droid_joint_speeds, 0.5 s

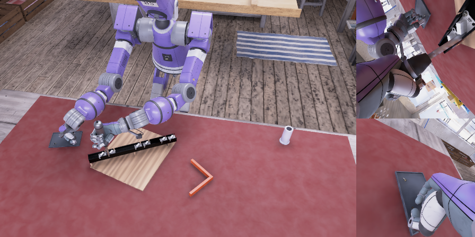R joints 86 2 13 44 -42 -105 99, 608 -350 10, 4 7 -100, -44 -90 -7, 4, tips 18 33 107, 18 61 108, 6 44 74, -10 40 66. L joints 85 -3 -36 56 74 -33 -136, 738 -140 174, 94 -31 -16, 33 94 9, 0, tips 36 -63 103, 20 -36 70, 6 -35 69, -9 -31 64. Torso joints 357. Base. Camera 1408 366 1082, -70 -16 -70, -21 98 -1

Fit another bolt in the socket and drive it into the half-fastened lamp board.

[-0.01, 0.00, 0.01, -0.05, 0.01, 0.04, 0.03, 0.95, 0.000, 0.000, 0.000, 0.000, 0.000, 0.000, 0.000, 0.000, 0.000, 0.000, 0.000, 0.000, 0.00, 0.00, 0.00, 0.00, 0.00, 0.00, 0.00, 1.00, 0.000, 0.000, 0.000, 0.000, 0.000, 0.000, 0.000, 0.000, 0.000, 0.000, 0.000, 0.000, 0.000, 0.000, 0.000, 0.000]
